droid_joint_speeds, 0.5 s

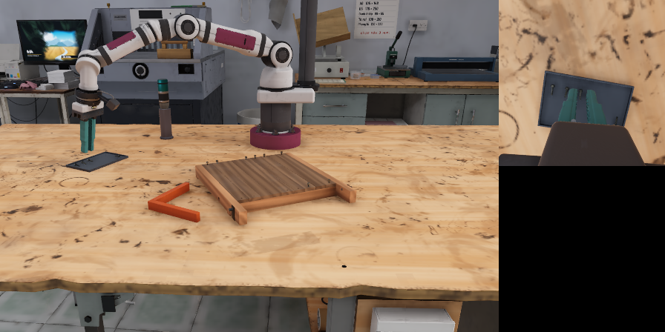R joints 65 68 47 -28 68 32, 215 -549 45, -7 -18 -98, -93 36 0, 12. Camera 1349 -32 384, -94 -4 -33, -4 100 -1

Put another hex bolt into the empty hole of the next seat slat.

[0.00, 0.04, -0.03, 0.00, -0.01, 0.00, 0.85]
